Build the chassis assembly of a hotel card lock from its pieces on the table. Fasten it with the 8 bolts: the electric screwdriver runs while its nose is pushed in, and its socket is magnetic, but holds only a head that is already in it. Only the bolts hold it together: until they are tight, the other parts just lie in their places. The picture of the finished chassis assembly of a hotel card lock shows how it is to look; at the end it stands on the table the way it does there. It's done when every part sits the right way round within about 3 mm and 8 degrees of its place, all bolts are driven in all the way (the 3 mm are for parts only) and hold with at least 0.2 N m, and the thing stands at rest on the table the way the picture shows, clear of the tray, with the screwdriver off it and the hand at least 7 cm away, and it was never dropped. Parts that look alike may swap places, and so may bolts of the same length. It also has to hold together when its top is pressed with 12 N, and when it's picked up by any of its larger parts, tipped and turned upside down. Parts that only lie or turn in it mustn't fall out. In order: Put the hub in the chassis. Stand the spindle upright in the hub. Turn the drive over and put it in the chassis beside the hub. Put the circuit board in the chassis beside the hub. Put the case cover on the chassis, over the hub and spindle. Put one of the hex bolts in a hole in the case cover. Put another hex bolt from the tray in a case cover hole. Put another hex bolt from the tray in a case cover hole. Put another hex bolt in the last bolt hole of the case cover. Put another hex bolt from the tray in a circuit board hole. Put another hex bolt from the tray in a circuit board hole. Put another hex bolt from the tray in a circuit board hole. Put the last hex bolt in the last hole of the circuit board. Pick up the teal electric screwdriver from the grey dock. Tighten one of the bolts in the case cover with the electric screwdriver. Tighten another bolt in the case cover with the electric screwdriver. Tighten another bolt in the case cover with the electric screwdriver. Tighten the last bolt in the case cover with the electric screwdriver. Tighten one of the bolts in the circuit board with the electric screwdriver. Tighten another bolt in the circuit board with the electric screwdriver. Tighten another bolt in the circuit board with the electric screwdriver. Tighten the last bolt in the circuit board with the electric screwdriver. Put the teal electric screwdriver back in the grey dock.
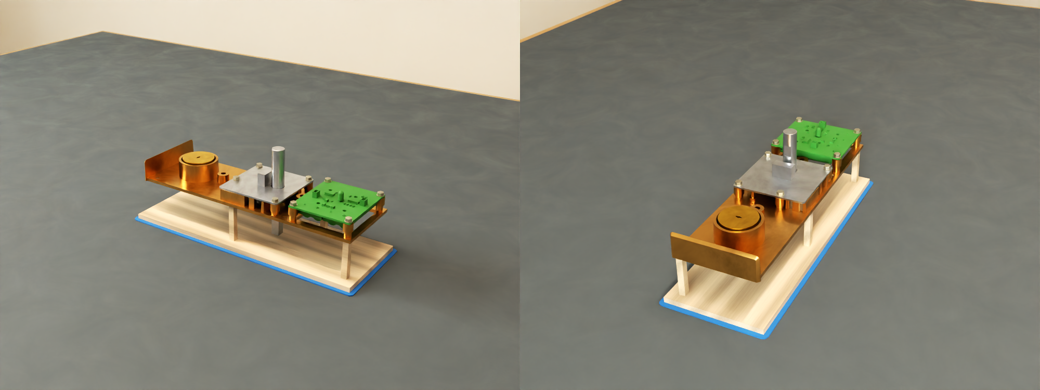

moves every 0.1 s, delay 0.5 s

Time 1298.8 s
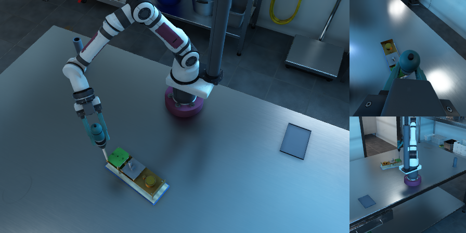C555 R440734387525577441408500461036

hold
hold
hold
R500503500
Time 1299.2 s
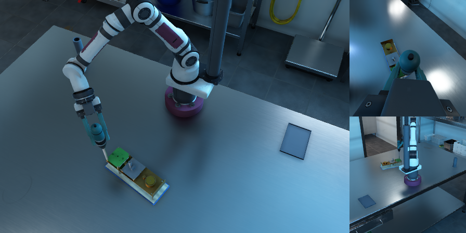C555 R440734387525577441408500461036

hold
hold
hold
hold
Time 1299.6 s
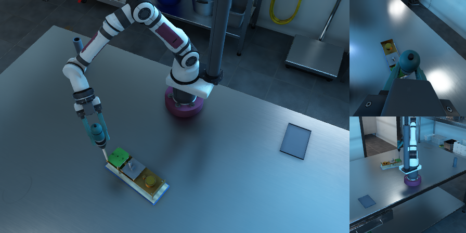C555 R440734387525577441408500461036

hold
hold
hold
hold
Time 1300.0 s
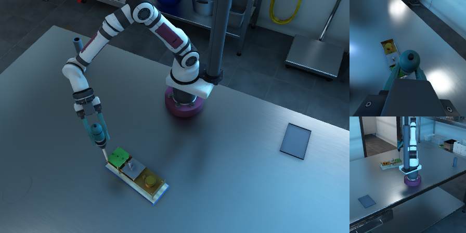C555 R440734387525577441408500460036

hold
hold
hold
hold
hold
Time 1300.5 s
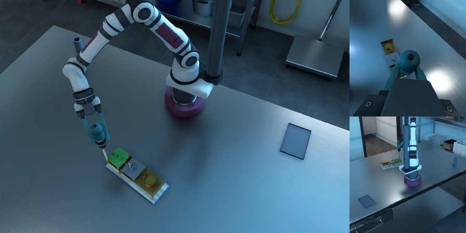C555 R440734387525577441408500461036

hold
hold
hold
hold
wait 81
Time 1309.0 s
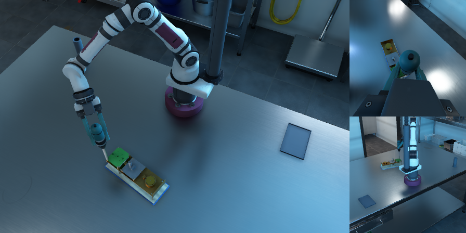C555 R440734387525577441408500461036

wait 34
R500502500
R500500500
R501497500
R501495500
R500493500
R496488502500502500500
R488487507500505500500
R479487512500509500500
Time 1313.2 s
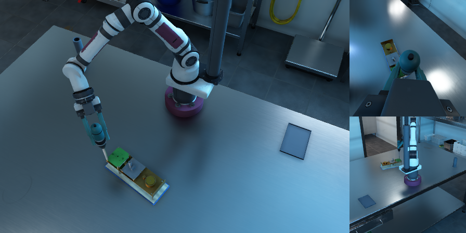C555 R440733387525577441408499461036

R469491518501513500500
R462495524501516500500
R459498529501517500500
R460498532501517500500
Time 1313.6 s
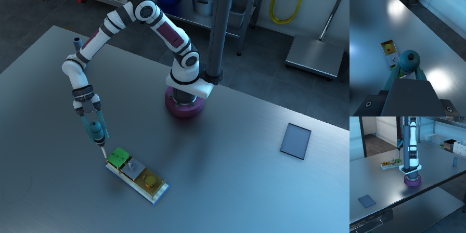C555 R437729388522577440406500465036

R462496534501518501500
R463495536501518501500
R464495538501518500500
R465496539501518500500
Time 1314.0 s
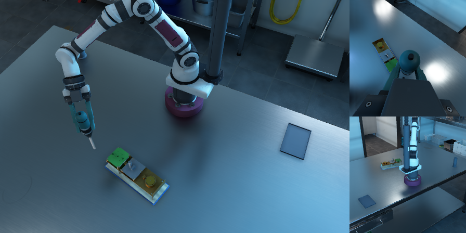C555 R422727398509578438401501486036

R466497540501518501500
R468497542501517501500
R469497544500518500500
R471496546500518500500
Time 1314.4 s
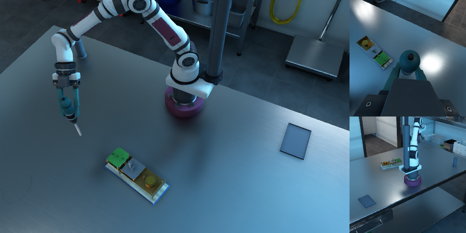C555 R407726413493578438401501512036

R474496549501518501500
R477496551501518501500
R478495552501518500500
R480495553501518500500
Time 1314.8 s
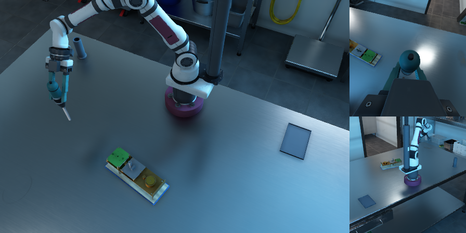C555 R395725428480578441406500533036

R482495555500518501500
R485495557500518501500
R488496559500518501500
R491496559501518500500
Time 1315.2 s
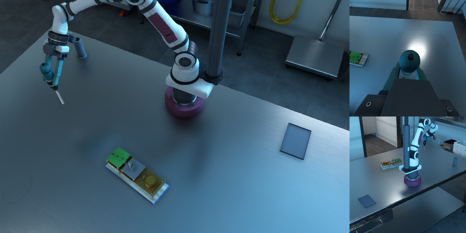C555 R385723448466579449417500555036

R494496559501518500500
R497495560501517501500
R500495561500517501500
R503496561500518501500
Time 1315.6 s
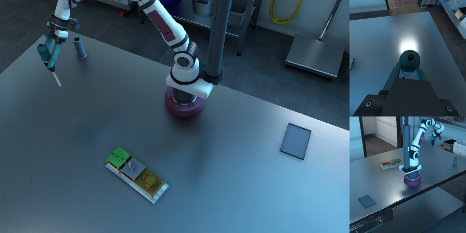C555 R377721474452578460436500577036

R506497561500519501500
R508496561501518501500
R510496560501517500500
R511497556500516500500
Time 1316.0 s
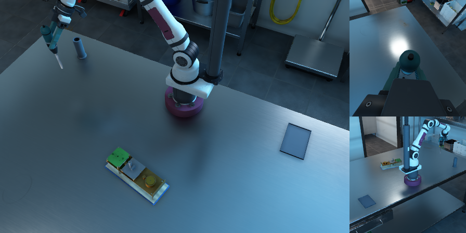C555 R376720495445578471453500588036

R511497547500514501500
R509497536501511501500
R507497525501507501500
R504498516500504500500
